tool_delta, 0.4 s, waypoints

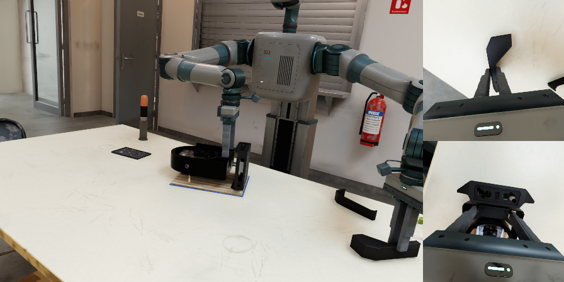R 89 347 1194, 3 100 0, -22 1 -98, 98. L 508 431 764, -1 100 0, -24 0 97, 19. Base. Camera 475, 2 26 97, 100 -8 0

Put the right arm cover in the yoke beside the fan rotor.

R489492460500499500500 L505522440500500515497 B500500500
